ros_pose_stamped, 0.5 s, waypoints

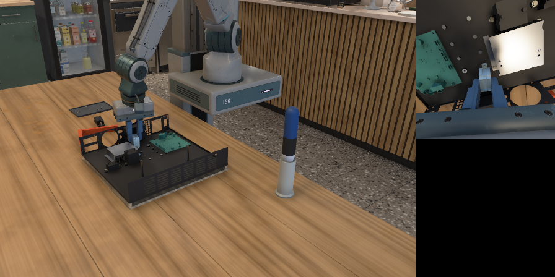R 176 -432 811, -15 2 -99, -19 -98 1, 18. Base. Camera 1146 -868 1304, -72 54 -43, 59 81 0
pose: {position: {x: 0.1763, y: -0.4320, z: 0.8108}, orientation: {x: -0.993, y: 0.093, z: 0.076, w: 0.003}}
gripper: {position: 0.0178}
base: {forward: 0.0000, left: 0.0000, turn_left: 0.000}

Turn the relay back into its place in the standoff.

pose: {position: {x: 0.1779, y: -0.4261, z: 0.8106}, orientation: {x: -0.973, y: 0.218, z: 0.073, w: 0.017}}
gripper: {position: 0.0141}
